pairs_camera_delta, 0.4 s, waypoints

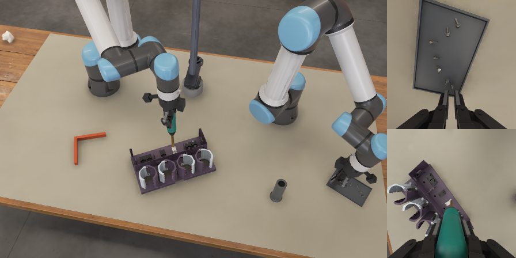R -83 -36 1309, 0 58 82, 27 -78 56, 36. L 550 194 1357, -19 51 84, -41 74 -54, 10. Camera 2011, 0 -59 -81

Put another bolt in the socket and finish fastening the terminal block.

R: position x=+0 y=+3 z=+4 rotation rx=+0.0 ry=-0.1 rz=+0.0 grip=-9 | L: position x=-1 y=+5 z=+7 rotation rx=+0.0 ry=-3.3 rz=-4.6
